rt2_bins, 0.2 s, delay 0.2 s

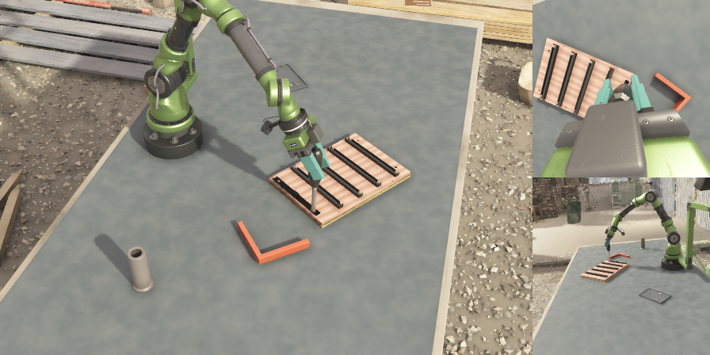R 470 -191 162, 48 -3 -88, -7 -100 -1, 34. Camera 716 -1380 1203, -23 71 -66, 96 29 -2

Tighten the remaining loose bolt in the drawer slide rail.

0 128 128 127 128 128 128 255
